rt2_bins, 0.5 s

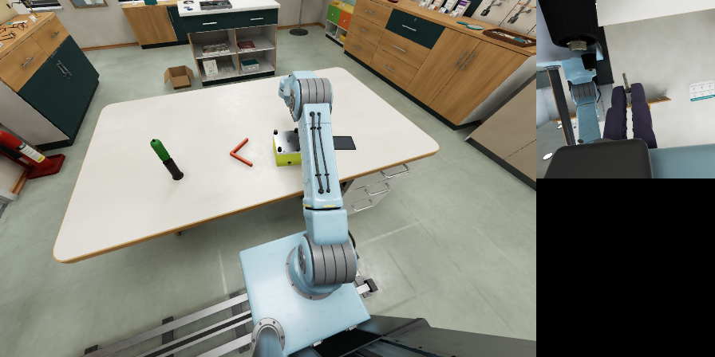R 541 -177 908, -82 -16 -54, 19 -98 -1, 6. Base. Camera 9 163 1408, 55 -17 -81, -30 -95 0

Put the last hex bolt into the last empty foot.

0 121 160 137 123 160 196 255 128 128 128
